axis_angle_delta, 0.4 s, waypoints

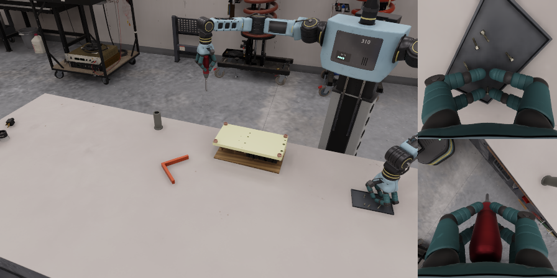R 403 -629 276, -1 0 -100, 91 -42 -1, 9, tips 19 -14 129, 19 11 128, -19 10 128, -19 -12 128. L 474 332 1, 2 -2 -100, -55 -84 0, 4, tips 19 10 109, 19 -10 109, -19 -10 109, -19 10 109. Base. Camera 1558 374 929, -62 -52 -59, -65 76 0

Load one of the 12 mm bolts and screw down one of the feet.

right position: 0.0 0.0 0.1; gripper: 0.0; thumb: -0.1 0.6 -0.2; index: 0.1 -1.2 -0.6; middle: 0.1 -0.9 -0.3; ring: 0.1 1.3 -0.7
left position: 0.0 0.1 -0.8; rotation: 0.09 -0.33 -0.94 0.5; gripper: 0.4; thumb: 0.0 0.0 0.0; index: 0.0 0.0 0.0; middle: 0.0 0.0 0.0; ring: 0.0 0.1 0.0
base: 0.0 0.0 0.0
